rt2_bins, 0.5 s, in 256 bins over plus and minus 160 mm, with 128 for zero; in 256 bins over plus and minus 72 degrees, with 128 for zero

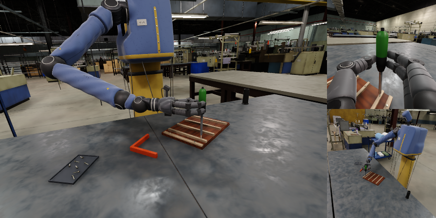R 801 31 177, 49 87 -1, 87 -49 0, 23, tips 0 -24 176, 15 22 177, -15 22 177. Base. Camera 1343 -292 374, -91 27 -31, 30 95 -6

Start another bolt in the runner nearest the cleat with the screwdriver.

0 127 128 126 128 128 128 241 128 128 128 128 128 128 128 128 128 128 128 128
